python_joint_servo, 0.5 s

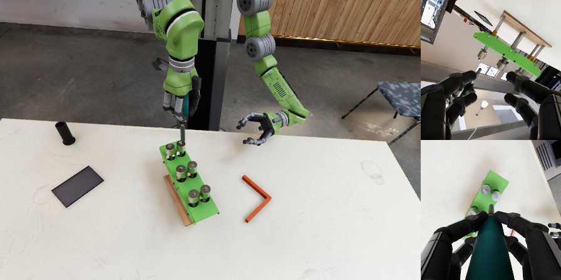R joints -19 16 65 36 115 153 -16, 567 -32 1097, 2 -1 -100, -87 50 -2, 6, tips 18 -11 145, 18 12 145, -18 12 145, -18 -11 145. L joints 39 -3 16 52 128 -122 -133, 457 185 916, 50 -87 0, 75 43 -50, 42, tips 18 29 147, 18 -29 147, -18 -29 146, -18 29 147. Torso joints 818. Base. Camera 1100 26 1591, -66 4 -75, -2 100 7
right.servo_j([-0.334, 0.274, 1.126, 0.620, 2.001, 2.676, -0.275])
right.gripper.move(0.006)
right.move_thumb(0.018, -0.011, 0.145)
right.move_index(0.018, 0.012, 0.145)
right.move_middle(-0.018, 0.012, 0.145)
right.move_ring(-0.018, -0.011, 0.145)
left.servo_j([0.687, -0.057, 0.279, 0.911, 2.235, -2.131, -2.329])
left.gripper.move(0.042)
left.move_thumb(0.018, 0.029, 0.147)
left.move_index(0.018, -0.029, 0.147)
left.move_middle(-0.018, -0.029, 0.146)
left.move_ring(-0.018, 0.029, 0.147)
torso.move(0.818)
base.move(0.000, 0.000, 0.000)

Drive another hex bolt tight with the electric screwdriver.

right.servo_j([-0.328, 0.132, 1.279, 0.577, 2.052, 2.618, -0.247])
right.gripper.move(0.000)
right.move_thumb(0.016, 0.009, 0.135)
right.move_index(0.025, -0.015, 0.129)
right.move_middle(-0.011, -0.014, 0.131)
right.move_ring(-0.011, 0.015, 0.130)
left.servo_j([0.687, -0.054, 0.265, 0.931, 2.236, -2.130, -2.320])
left.move_thumb(0.018, 0.028, 0.147)
left.move_ring(-0.018, 0.030, 0.147)
